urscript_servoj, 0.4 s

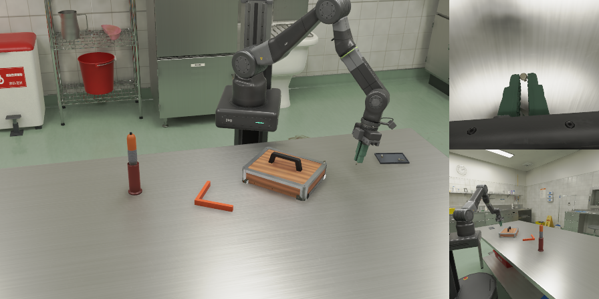R joints -63 58 76 -16 51 -42, 412 443 66, 15 -17 -97, 90 43 6, 8. Torso joints 474. Base. Camera 2184 189 1005, -88 -12 -47, -14 99 1
servoj([-1.0946, 1.0201, 1.3352, -0.2747, 0.8873, -0.7373])
rq_move(236)
set_torso([0.474])
set_base([0.000, 0.000, 0.0000])

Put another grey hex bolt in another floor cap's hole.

servoj([-0.8398, 0.9395, 1.3870, 0.0549, 0.7361, -1.1357])
rq_move(241)
